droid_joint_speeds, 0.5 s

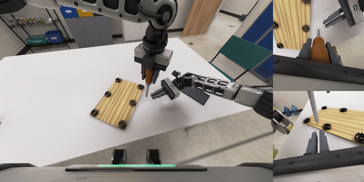R joints 58 45 -86 77 -27 71 -112, 398 -94 71, -33 91 -26, 93 35 4, 7. L joints 115 4 -106 92 -64 76 52, 384 -52 218, 0 0 -100, -48 -88 0, 37. Torso joints 372. Base. Head 0 52. Camera 115 0 478, 62 0 -79, 0 -100 0

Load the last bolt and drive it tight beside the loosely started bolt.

[0.74, 0.18, -0.19, 0.76, -0.94, -0.23, 0.56, 0.92, 0.16, 0.66, -0.06, 0.65, -0.03, -0.01, 0.03, 0.76, 0.000, 0.000, 0.000, 0.000, 0.00, 0.00]
